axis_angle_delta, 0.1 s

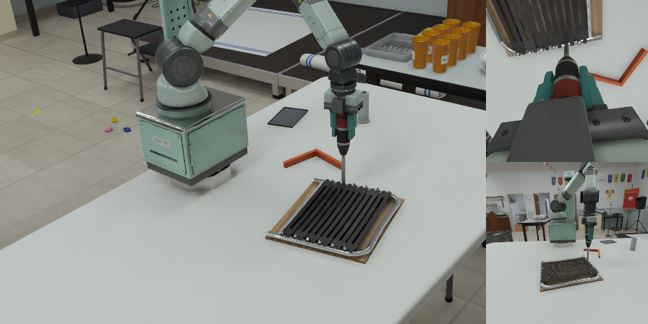R 407 180 184, 0 0 -100, -97 -23 0, 37. Camera 1361 -1194 1006, -62 63 -47, 74 67 -8

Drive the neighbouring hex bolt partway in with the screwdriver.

position: 0.0 0.0 -0.5; gripper: 0.0
